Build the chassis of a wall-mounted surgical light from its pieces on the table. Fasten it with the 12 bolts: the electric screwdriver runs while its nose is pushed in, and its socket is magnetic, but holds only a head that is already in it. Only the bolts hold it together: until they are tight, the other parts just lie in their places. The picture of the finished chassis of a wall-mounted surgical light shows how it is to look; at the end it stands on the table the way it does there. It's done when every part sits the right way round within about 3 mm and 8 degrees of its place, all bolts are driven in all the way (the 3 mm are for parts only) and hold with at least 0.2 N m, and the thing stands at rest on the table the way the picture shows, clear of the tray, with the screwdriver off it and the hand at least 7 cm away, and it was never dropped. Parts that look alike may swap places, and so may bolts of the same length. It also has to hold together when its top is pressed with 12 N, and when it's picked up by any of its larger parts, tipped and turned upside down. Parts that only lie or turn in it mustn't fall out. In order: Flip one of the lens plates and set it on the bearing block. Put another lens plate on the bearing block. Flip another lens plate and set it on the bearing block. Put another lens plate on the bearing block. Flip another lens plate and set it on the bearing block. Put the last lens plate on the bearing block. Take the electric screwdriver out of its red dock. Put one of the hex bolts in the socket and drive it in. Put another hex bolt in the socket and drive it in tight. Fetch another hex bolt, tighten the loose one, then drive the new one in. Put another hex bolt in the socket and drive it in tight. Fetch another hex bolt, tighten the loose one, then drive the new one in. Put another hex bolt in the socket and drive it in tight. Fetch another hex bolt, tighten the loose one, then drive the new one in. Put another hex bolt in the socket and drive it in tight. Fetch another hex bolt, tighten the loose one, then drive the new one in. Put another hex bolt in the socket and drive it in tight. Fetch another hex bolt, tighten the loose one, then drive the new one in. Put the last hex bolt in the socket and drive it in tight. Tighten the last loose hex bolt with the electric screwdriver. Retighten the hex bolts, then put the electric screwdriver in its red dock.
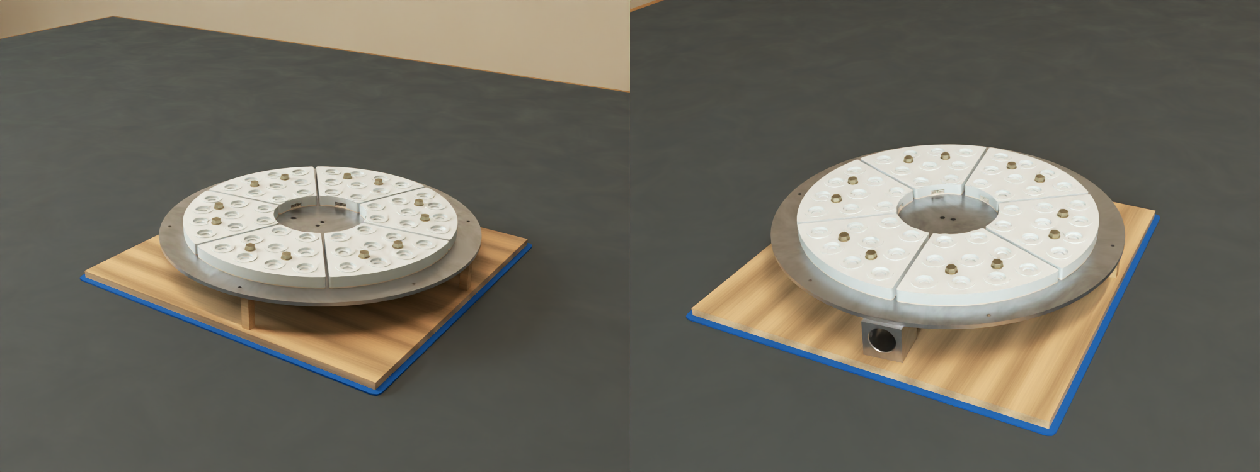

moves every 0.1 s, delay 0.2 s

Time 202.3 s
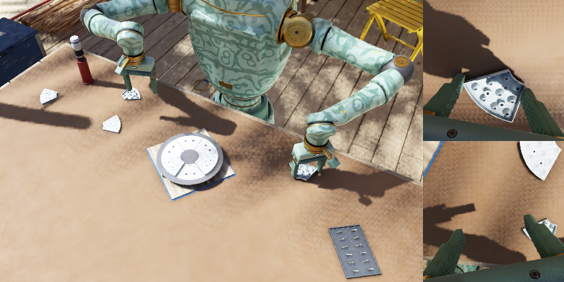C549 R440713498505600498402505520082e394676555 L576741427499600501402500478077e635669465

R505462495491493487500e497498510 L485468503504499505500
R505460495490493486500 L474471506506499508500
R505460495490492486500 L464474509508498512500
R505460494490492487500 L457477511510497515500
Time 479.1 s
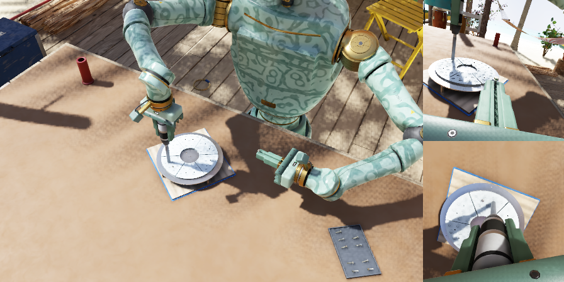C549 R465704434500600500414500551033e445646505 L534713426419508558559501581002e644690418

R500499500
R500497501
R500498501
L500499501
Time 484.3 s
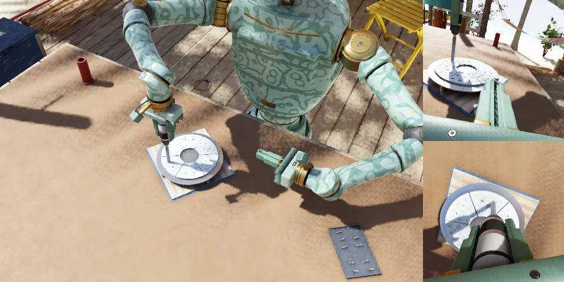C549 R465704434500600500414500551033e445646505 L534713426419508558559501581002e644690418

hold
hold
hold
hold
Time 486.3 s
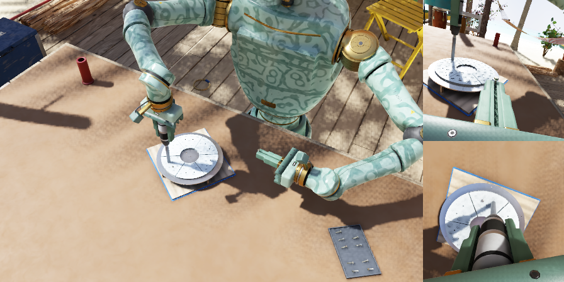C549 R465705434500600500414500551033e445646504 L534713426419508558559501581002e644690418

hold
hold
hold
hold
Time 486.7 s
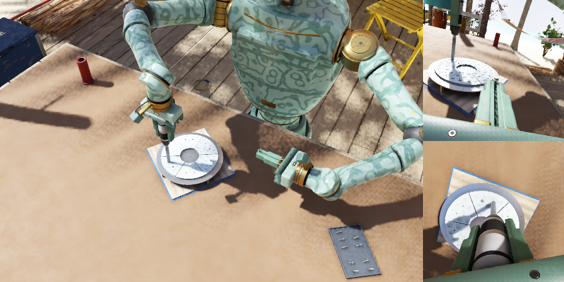C549 R465705434500600500414500551033e445646504 L534713426419508558559501581002e644690418

hold
hold
hold
hold
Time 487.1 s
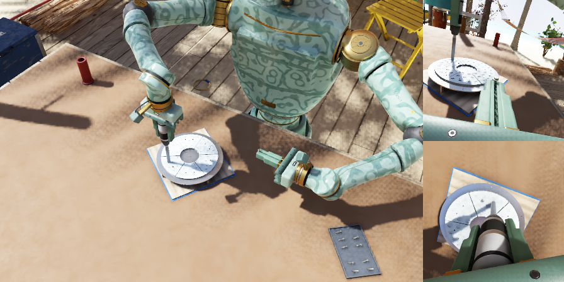C549 R465705434500600500414500551033e445646504 L534713426419508558559501581002e644690418

hold
hold
hold
hold
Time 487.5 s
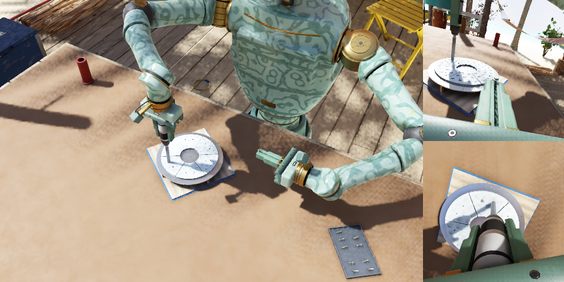C549 R465705434500600500414500551033e445646504 L534713426419508558559501581002e644690418

hold
hold
hold
hold
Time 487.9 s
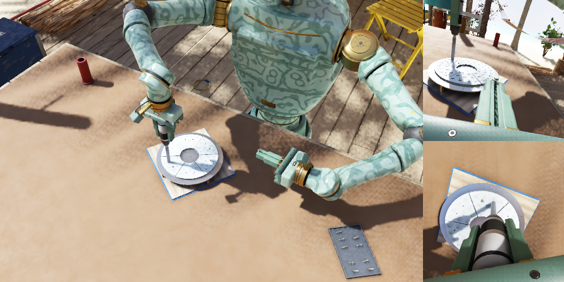C549 R465705434500600500414500551033e445646504 L534713426419508558559501581002e644690418

hold
hold
hold
hold
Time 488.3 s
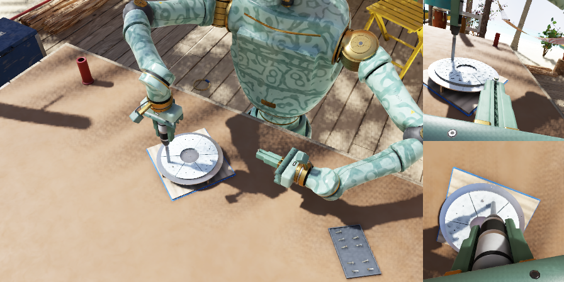C549 R465705434500600500414500551033e445646504 L534713426419508558559501581002e644690418

R500501501
R500498501
R500496501
R500494501
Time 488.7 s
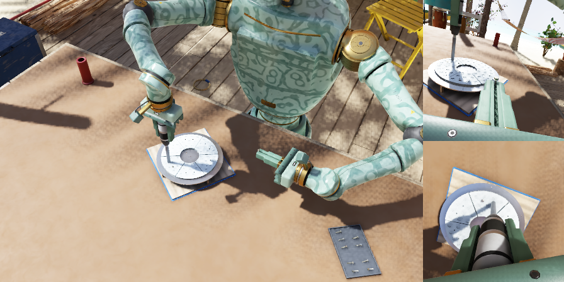C549 R465704434500600500414500551033e445646505 L534713426419508558559501581002e644690418

R500492501
R501488501
R504490497
R506494491
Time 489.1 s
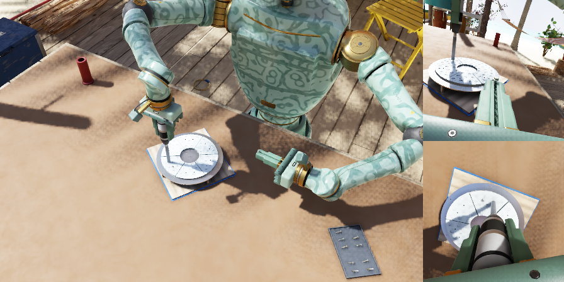C549 R465703434501600500414501551033e445645505 L533713426419508558559501581002e644690418

R508498488
R509500488
R507502492
R503503497
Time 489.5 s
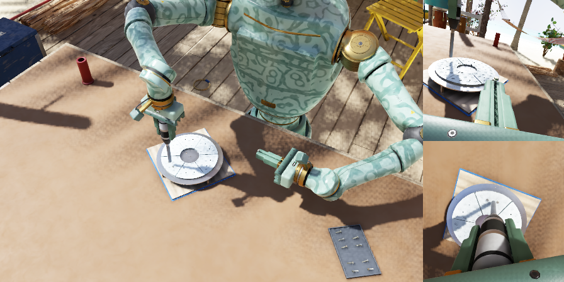C549 R467700431500600500414500551033e448644502 L534713426419508558559501581002e644690418

R501503500
R500502501
R500502501
R500503501
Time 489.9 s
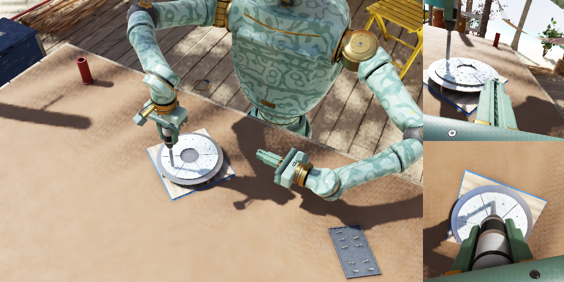C549 R469702429500600500414500551033e449645499 L534713426419508558559501581002e644690418

R500503501
R500502501
R500503501
hold
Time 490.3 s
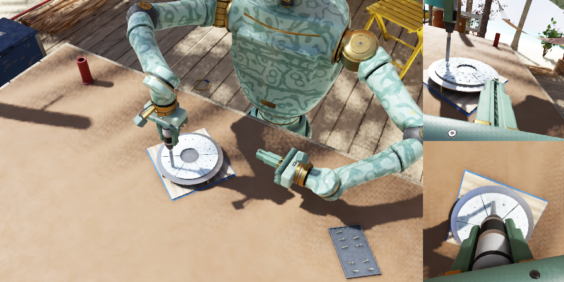C549 R469703429500600500414501551033e449645500 L534713426419508558559501581002e644690418

R500503501
hold
hold
R500502501
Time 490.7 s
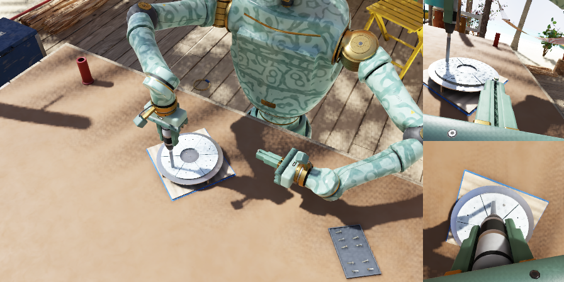C549 R468703429501600500414501551033e449646500 L534713426419508558559501581002e644690418

R500503501
hold
R500503501
hold
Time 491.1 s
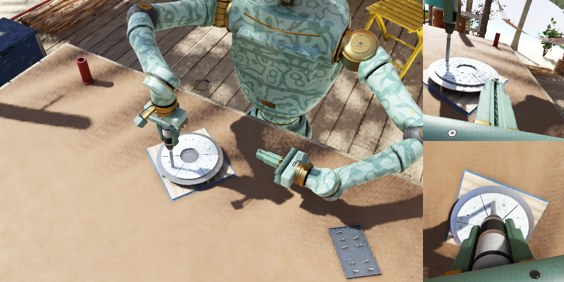C549 R469704429500600500414501551033e449646500 L534713426419508558559501581002e644690418

R500504501
hold
R500504501
hold
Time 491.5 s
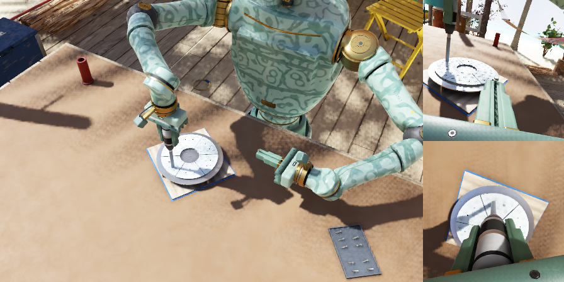C549 R469704429500600500414501551033e449646500 L534713426419508558559501581002e644690418

R500504501
R500505501
hold
hold
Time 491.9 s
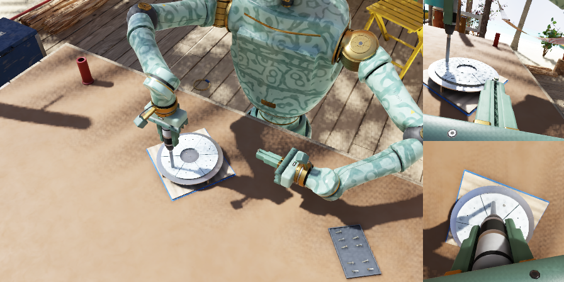C549 R469704429500600500414501551033e449646500 L534713426419508558559501581002e644690418

R500505501
hold
hold
hold
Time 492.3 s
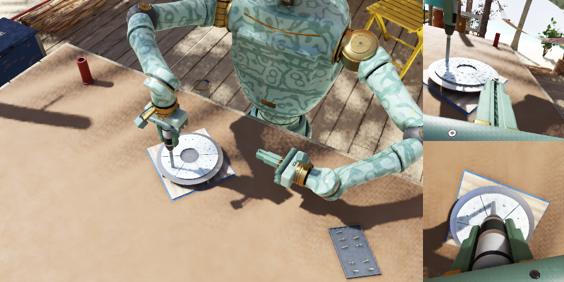C549 R469704429500600499414501551033e449646500 L534713426419508558559501581002e644690418

hold
hold
hold
hold
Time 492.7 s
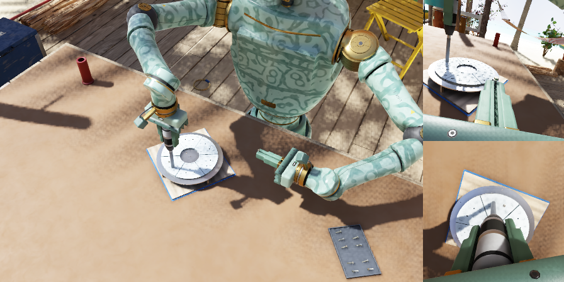C549 R469705429500600499414501551033e449647500 L534713426419508558559501581002e644690418

hold
hold
hold
hold
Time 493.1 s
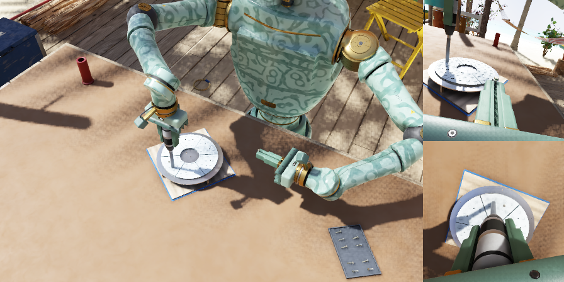C549 R469705429500600499414500551033e449647500 L534713426419508558559501581002e644690418

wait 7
R500503501
R500501501
R500497501
R500492501
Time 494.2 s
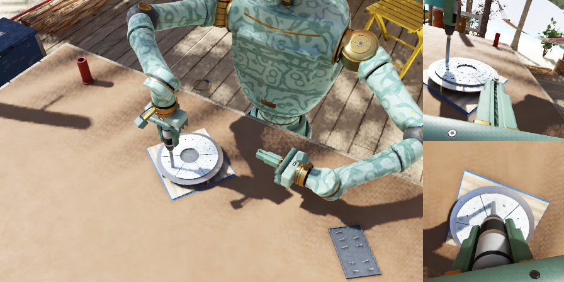C549 R469704429500600499414500551033e449646500 L534713426419508558559501581002e644690418

R501487501
R502480501
R505476501
R509473500
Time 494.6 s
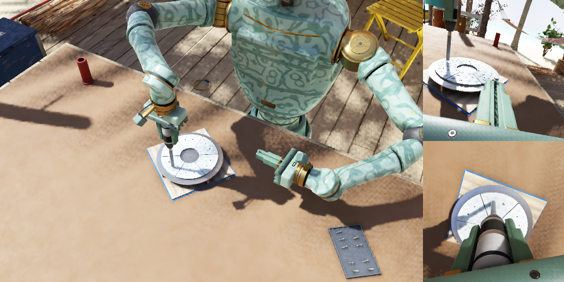C549 R469701429501600500414500551033e449645500 L533713426419508558559501581002e644690418

R518470500
R528468500
R538470501
R545475500
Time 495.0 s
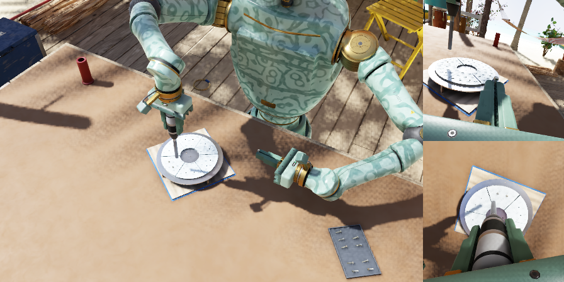C549 R474690429500600500414500551033e452639499 L533713426419508558559501581002e644690418

R550482500
R552486500
R552488501
R551489501
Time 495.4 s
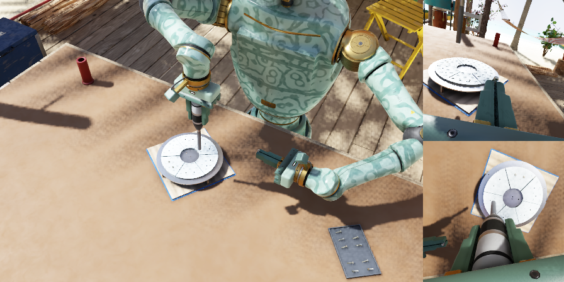C549 R493680428500600500414500551033e461630495 L534713426419508558559501581002e644690418

R547492500 L498500502
R542495500 L495500504
R535497501 L490500508e492500496
R529499501 L485500511
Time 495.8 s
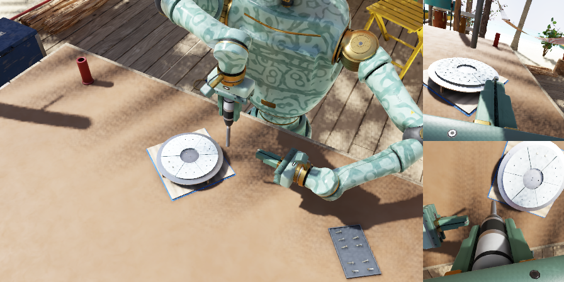C549 R514677428500600500414500551033e472625490 L533714426419508558559501581002e644691418

R521500501 L485501511
R514500500 L489501509
R507499500 L494500505
R503499501 L497499503
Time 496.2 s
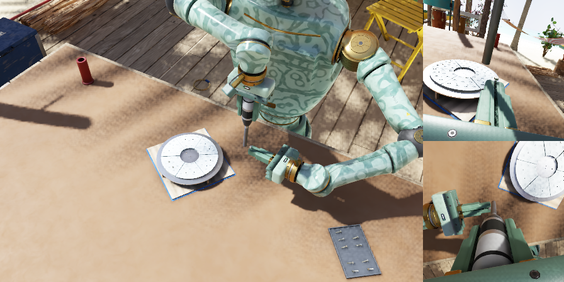C549 R525677427500600500414500551033e480624486 L527714430419508558559501581002e640691416

hold
R500499501
hold
hold
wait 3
